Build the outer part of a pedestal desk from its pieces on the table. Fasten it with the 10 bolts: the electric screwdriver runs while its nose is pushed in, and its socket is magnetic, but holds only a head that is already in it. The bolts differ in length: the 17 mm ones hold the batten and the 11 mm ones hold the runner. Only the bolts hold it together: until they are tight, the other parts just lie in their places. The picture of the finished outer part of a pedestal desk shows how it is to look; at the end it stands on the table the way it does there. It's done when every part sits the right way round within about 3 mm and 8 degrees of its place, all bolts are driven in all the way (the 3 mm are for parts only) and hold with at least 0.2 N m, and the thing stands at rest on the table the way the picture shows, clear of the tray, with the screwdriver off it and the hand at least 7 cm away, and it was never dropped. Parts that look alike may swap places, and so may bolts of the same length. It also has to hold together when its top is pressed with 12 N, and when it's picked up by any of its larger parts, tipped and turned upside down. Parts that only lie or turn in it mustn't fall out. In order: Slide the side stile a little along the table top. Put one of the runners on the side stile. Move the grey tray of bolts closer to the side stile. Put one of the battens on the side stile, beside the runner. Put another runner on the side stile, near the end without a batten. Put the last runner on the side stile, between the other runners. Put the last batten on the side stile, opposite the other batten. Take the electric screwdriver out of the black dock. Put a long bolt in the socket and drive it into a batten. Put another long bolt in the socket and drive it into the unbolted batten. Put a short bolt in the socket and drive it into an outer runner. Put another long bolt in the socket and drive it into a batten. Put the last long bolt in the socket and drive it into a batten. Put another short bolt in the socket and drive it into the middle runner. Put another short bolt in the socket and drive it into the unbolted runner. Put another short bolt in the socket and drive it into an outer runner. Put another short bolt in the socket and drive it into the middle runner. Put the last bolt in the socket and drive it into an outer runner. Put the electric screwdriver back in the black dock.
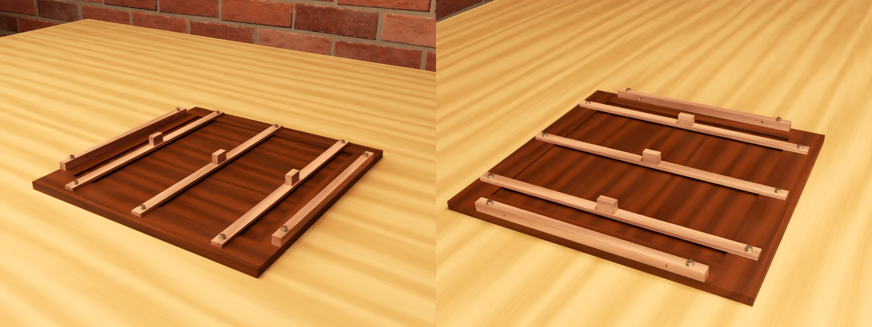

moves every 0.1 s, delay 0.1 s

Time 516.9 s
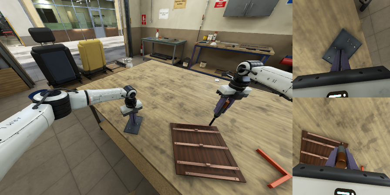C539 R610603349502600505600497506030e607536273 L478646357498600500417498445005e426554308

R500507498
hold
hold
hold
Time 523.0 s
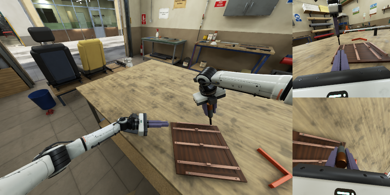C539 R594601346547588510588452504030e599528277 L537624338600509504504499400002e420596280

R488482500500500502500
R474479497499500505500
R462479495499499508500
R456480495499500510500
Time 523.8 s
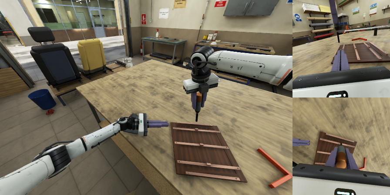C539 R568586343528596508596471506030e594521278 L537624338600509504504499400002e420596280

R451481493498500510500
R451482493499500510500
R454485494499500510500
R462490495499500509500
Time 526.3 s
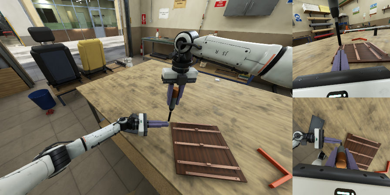C539 R535577339503600504600497506030e584520282 L537624338600509504504499400002e420596280

L501496499
L501494499
L500494499
L500495500
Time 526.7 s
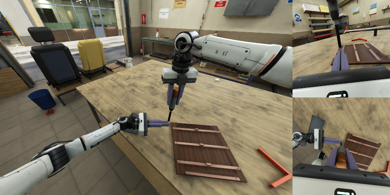C539 R535577339503600504600497506030e584520282 L538622337600509504504499400002e419595280

L500495500
L500495500
L500496500
L500497500
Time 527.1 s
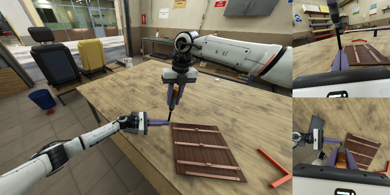C539 R535577339503600504600497506030e584520282 L538620337600509504504499400002e418595281

L500496500
L500495500
L500495500
L500495500
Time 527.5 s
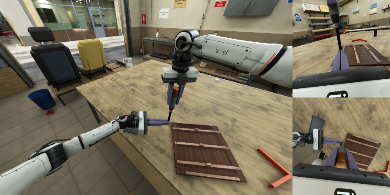C539 R535577339503600504600497506030e584520282 L538619337599510504504499400002e418594281

L500495500
hold
L501496500500500497500
L501496500500500496500
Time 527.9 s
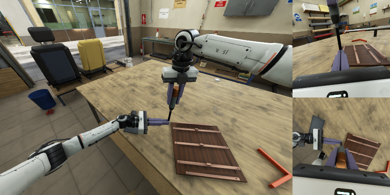C539 R535576339503600504600497506030e584520282 L538619337599510504504499400002e417594281

L501496500500500496500
L501496500501500496500
L500498501
L500501500500500498500
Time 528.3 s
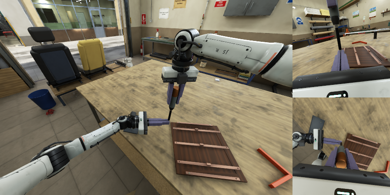C539 R535576339503600504600497507030e584520282 L538618338600505504504499400002e419596280

L500503499
L501503499
L500503500
hold
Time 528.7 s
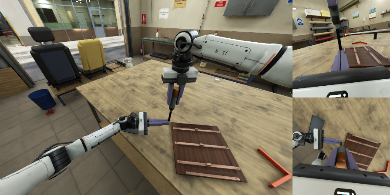C539 R535577339503600504600496506030e584520282 L538619338600503504504499400001e420597280

hold
hold
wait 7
R500499500500500501500
hold
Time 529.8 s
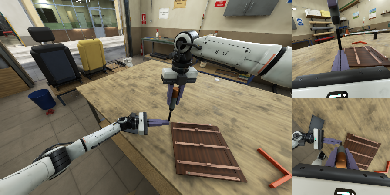C539 R535577339503600504600497506030e584520282 L538619338600503504504499400001e421597279

hold
hold
hold
hold
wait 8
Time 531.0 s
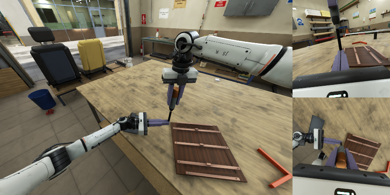C539 R535577339503600504600497506030e584520282 L538619338600503504504499400001e420597279

hold
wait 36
L500500500500500500514
L500500500500500500509
hold
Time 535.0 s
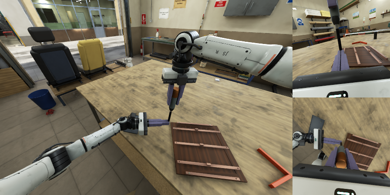C539 R535577339503600504600497506030e584520282 L538619338600503504504499400001e420597279

hold
hold
hold
hold
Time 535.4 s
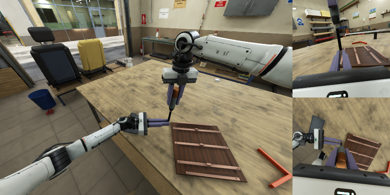C539 R535577339502600504600498506030e584520282 L538619338600503504504499400010e421597279

L494501499
L487502499
L483503500
R500499499 L483504500
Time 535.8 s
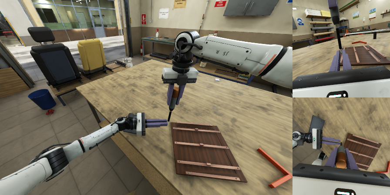C539 R535577339502600504600498506030e584520282 L534620337600503504504499400010e419597279

R507501493 L485505499495501504500
R516502485 L488504499490502508500
R526503477 L488504499484503512500
R533504470 L484506499479503516500
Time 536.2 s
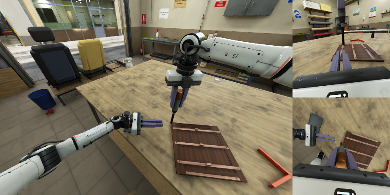C539 R538578336502600504600497506030e590520280 L529622337600509502503492400010e413594279

R536505467 L481506499478502519500
R536505466 L481506498477501520500
R536506466 L481507499477499520500
R537506466 L480507499478497520500
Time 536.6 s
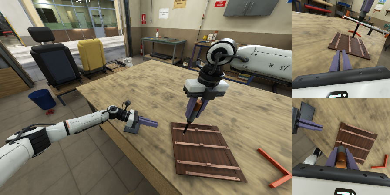C539 R555581320502600505600498507030e608522269 L519625335592538491509457410010e405579288

R538505465 L479506499479496521500
R537505465 L479505500480495522500
R537505466 L479505501481494523500
R538506467 L479506500482492523500
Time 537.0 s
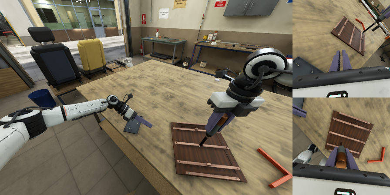C539 R570583307502600505600498506030e624525253 L510627335579558482528438426010e405565296

R538506467e522506456 L478505499484491523500e510472514
R538505466 L478504499485490524500
R537504466 L478503500486489525500
R536505467 L478504499487489525500
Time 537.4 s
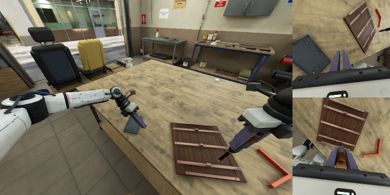C539 R589587290502600505600498506030e634529233 L499630334555579473564439452010e409554302

R532506471 L477504499489488525500
R527508476 L477504499491487525500
R516509485 L478503500493486525500
R506510493 L478504500494486526500
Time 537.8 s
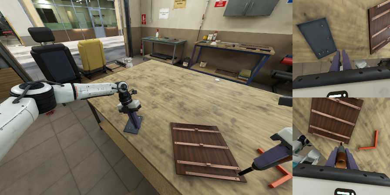C539 R601590279502600504600498506030e638534213 L490631334532589468587459473010e417546307

R501508498 L478505501495487525500
R500506500 L481506501497487523500
L487510500499492515500
L494513500
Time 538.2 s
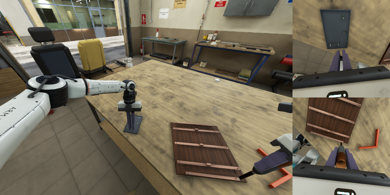C539 R603594277502600504600497506030e638536210 L480634334502593465600496496010e428543310

L497511500500500501500
R500499500
hold
hold
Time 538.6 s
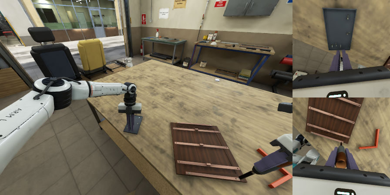C539 R603594277502600504600497506030e638536210 L478637334500593464600499497010e430544310

hold
hold
hold
hold
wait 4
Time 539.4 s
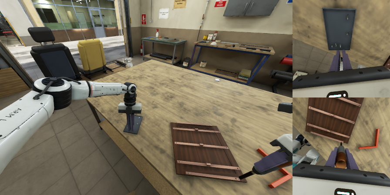C539 R603594277502600504600497506030e638536210 L479637334500593465600499497010e430544310

hold
hold
hold
hold
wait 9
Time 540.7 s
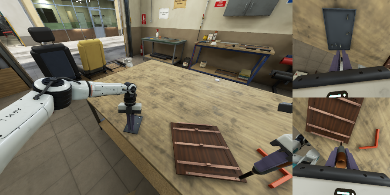C539 R603594277502600504600497506030e638536210 L479637334500593465600499497010e430544310

hold
hold
hold
hold
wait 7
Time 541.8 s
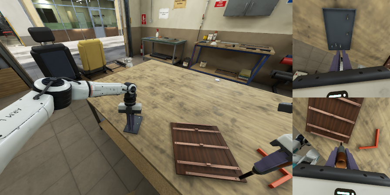C539 R603594277502600504600497506030e638536210 L479637334500593465600499497010e430544310

hold
hold
hold
hold
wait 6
